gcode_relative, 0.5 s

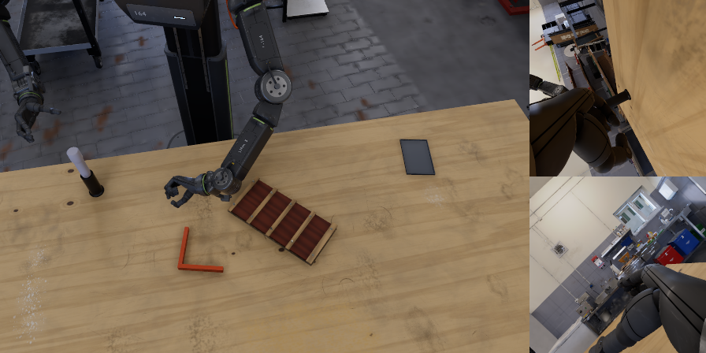R 478 -245 314, 35 94 6, 93 -35 13, 81, tips 13 -10 103, 18 88 105, 3 90 105, -10 90 102, -24 88 85. L 542 79 92, 65 -63 -42, 71 70 6, 4, tips 15 -27 90, 15 -52 92, 5 -36 62, -9 -34 56, -18 -33 50. Base. Camera 1127 455 1200, -54 -8 -84, -16 99 1

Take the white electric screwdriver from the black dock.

T1 G91 G1 X-1.2 Y0.0 Z-58.1
T2 G91 G1 X0.0 Y0.0 Z0.0 A0.0 B0.0 C0.0 S4.5
